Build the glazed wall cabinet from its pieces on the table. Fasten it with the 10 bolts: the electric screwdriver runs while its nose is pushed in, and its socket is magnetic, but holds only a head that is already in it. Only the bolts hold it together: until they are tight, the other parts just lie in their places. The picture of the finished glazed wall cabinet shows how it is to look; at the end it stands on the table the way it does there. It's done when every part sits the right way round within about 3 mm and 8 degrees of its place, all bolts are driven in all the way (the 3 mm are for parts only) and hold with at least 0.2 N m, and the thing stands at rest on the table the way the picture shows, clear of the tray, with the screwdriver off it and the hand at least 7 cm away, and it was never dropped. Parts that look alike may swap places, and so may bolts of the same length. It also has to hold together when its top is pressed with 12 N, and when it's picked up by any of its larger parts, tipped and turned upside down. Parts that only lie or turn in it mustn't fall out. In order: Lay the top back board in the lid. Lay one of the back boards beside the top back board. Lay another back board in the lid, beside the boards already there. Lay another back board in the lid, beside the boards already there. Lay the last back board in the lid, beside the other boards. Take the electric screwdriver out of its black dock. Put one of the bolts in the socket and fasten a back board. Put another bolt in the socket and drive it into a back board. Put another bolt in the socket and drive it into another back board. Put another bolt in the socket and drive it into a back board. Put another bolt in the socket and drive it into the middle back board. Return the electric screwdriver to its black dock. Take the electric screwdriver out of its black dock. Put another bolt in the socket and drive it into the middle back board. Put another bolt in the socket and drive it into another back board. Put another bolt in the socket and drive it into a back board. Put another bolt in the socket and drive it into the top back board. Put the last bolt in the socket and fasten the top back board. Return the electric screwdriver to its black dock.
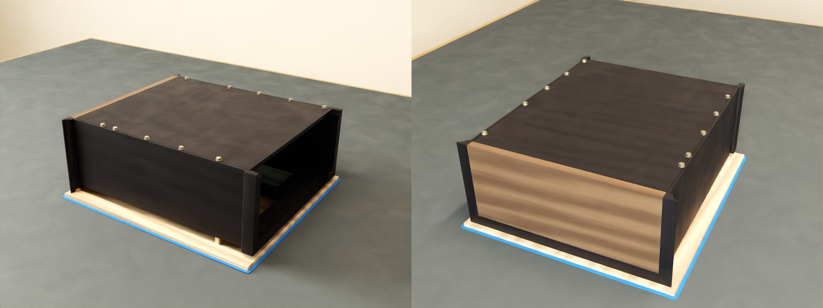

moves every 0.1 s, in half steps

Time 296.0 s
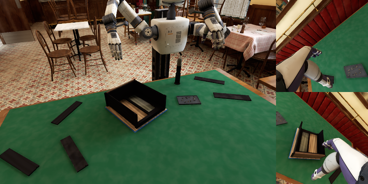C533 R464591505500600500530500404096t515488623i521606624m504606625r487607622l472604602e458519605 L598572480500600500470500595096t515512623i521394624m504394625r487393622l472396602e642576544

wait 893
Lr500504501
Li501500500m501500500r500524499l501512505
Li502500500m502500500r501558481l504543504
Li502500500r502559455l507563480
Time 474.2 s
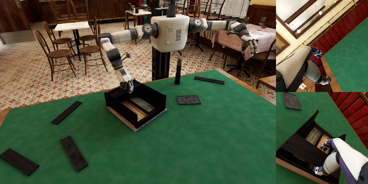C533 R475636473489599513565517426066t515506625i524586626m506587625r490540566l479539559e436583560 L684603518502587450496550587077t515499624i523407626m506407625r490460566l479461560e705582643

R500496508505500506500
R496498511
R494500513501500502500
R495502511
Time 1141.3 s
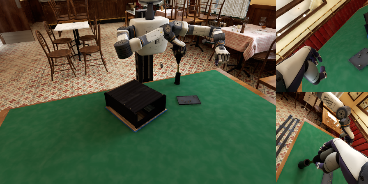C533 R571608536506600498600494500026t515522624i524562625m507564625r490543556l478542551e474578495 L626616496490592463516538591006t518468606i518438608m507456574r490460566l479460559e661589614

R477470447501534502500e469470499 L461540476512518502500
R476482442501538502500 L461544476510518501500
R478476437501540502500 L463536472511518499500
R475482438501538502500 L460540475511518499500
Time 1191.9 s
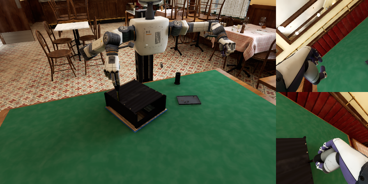C533 R467605441500600505500505400026t516523624i524563625m506565625r490540559l479540553e412589517 L639602504502587450498550587005t518468606i518438608m506456574r490460566l478461559e660579628

Rm499488496l500501498
hold
Rr500501498l500501499
Rl500501499
Rr500501499
Rr500501499
hold
Rr499502499
R498500499
R498496499
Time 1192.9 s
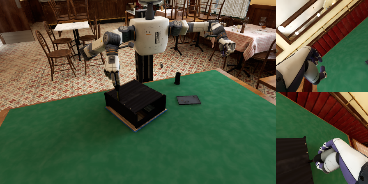C533 R467605441500600505500505400026t516523624i524563625m506565625r490543556l478541551e412589517 L639602504502587450498550587005t518468606i518438608m506456574r490460566l478461559e660579628

R500492500
R500488500
R500482500
R499476502
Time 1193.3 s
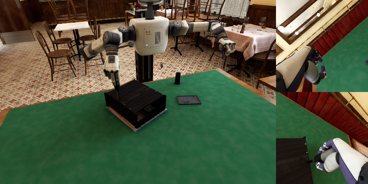C533 R467604441500600505500505400026t515523624i524563625m506565626r489543556l478541551e412589517 L639602503502587450498550587005t518468606i518438608m506456574r490460566l478461559e660579628

R501472502
R500472500
R501480498
hold
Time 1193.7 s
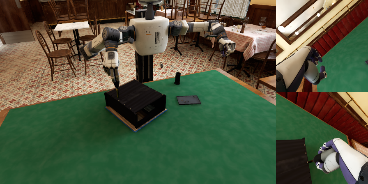C533 R467600441500600505500505400026t515523624i524563625m506565626r489543556l478541551e414588516 L639602504502587450498550587005t518468606i518438608m506456574r490460566l478461559e660579628

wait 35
Rm500487495
hold
hold
Rm500488495
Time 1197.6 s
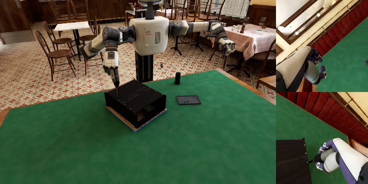C533 R467600441500600505500505400026t515523624i524563625m506565626r489543556l478541551e414588516 L639602504502587450498550587005t518468606i518438608m506456574r490460566l478461559e660579628

hold
Ri497487495
hold
hold
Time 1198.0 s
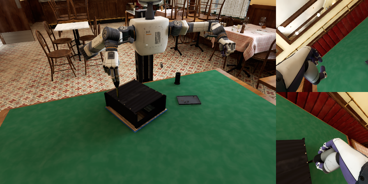C533 R467600441500600505500505400026t515523624i524563625m507565625r489543556l478541551e414588516 L639602504502587450498550587005t518468606i518438608m506456574r490460566l478461559e660579628

Ri498487496
hold
hold
hold
hold
hold
hold
hold
hold
hold
Rt502524493
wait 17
Rt503524493
hold
hold
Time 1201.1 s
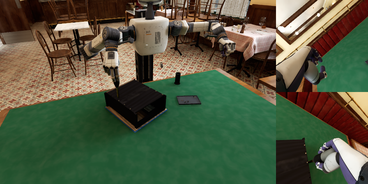C533 R467600441500600505500505400026t516523624i524563626m507565625r489543556l478541551e414588516 L639602504502587450498550587005t518468606i518438608m506456574r490460566l478461559e660579628

hold
Rt502524493
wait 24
Rt501524493
hold
hold
hold
